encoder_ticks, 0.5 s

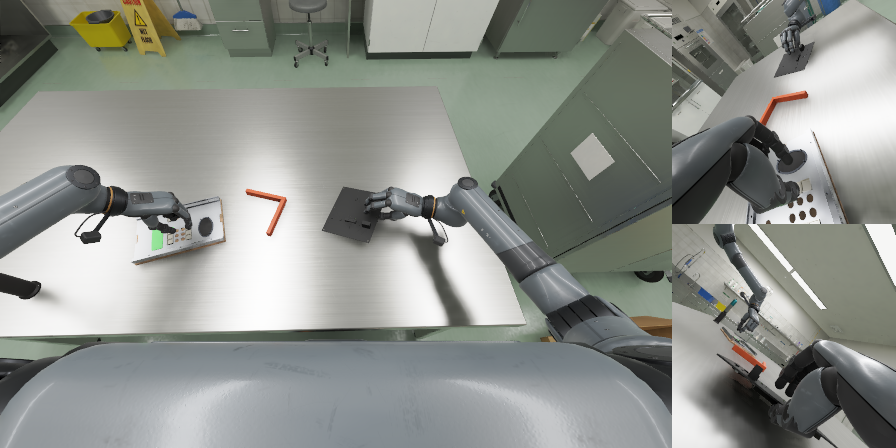R joints 13 39 -25 81 129 -58 -97, 513 -108 33, 17 69 -70, 17 68 71, 20, tips 17 29 123, 25 66 125, 6 65 125, -13 42 61. L joints -6 81 -14 103 110 -51 -62, 447 415 70, 0 0 -100, -52 86 0, 11, tips 17 -27 124, 25 -66 125, 6 -44 75, -13 -40 66. Torso joints 672. Base. Head 0 60. Camera 117 0 650, 50 0 -87, 0 -100 0
2201,2491,1766,2975,3512,1387,949,20,17,29,123,25,66,125,6,65,125,-13,42,61,1979,2972,1894,3215,3305,1469,1343,11,17,-27,124,25,-66,125,6,-44,75,-13,-40,66,672,0,0,2048,2047,2730

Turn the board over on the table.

2242,2577,1665,3084,3391,1505,1114,34,16,18,124,25,69,125,6,69,125,-13,41,67,1981,2971,1892,3215,3304,1469,1344,11,17,-27,124,25,-66,125,6,-44,74,-13,-40,67,672,0,0,2048,2046,2730
